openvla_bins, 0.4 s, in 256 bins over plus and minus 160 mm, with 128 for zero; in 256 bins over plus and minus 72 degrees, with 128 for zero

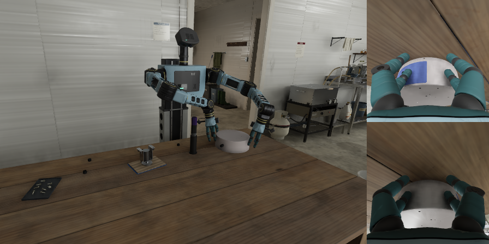R 198 97 1413, 22 95 21, 33 -28 90, 70, tips 19 -43 131, 19 43 131, -19 43 131, -19 -44 131. L 426 123 1337, -26 89 37, -34 27 -90, 70, tips 19 43 131, 19 -43 131, -19 -43 131, -19 44 131. Base. Camera 1320, 2 -95 -30

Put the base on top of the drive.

129 109 121 128 128 128 159 128 128 128 128 128 128 128 128 128 128 129 128 129 109 123 128 127 128 159 128 128 128 128 128 128 128 127 128 128 128 128 128 128 128
